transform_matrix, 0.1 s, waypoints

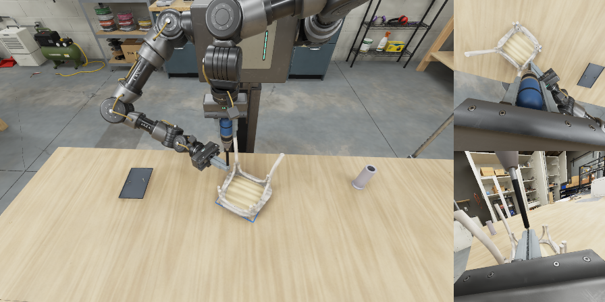R 458 -52 133, 57 82 4, 82 -57 0, 2. L 460 -46 300, 0 1 -100, 4 -100 -1, 35. Base. Camera 910 -15 713, -67 -5 -74, -5 100 -2
right matrix: -0.020 0.822 0.570 0.458 -0.036 -0.570 0.821 -0.052 0.999 -0.004 0.041 0.133; gripper: 0.002
left matrix: 0.999 0.041 0.001 0.460 0.041 -0.999 0.008 -0.046 0.001 -0.008 -1.000 0.300; gripper: 0.035
base: 0.000 0.000 0.000

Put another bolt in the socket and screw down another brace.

right matrix: 0.064 0.821 0.567 0.457 0.090 -0.571 0.816 -0.054 0.994 -0.001 -0.110 0.134; gripper: 0.000
left matrix: 0.999 0.053 -0.003 0.459 0.053 -0.999 -0.003 -0.047 -0.003 0.003 -1.000 0.301; gripper: 0.000
base: 0.000 0.000 0.001
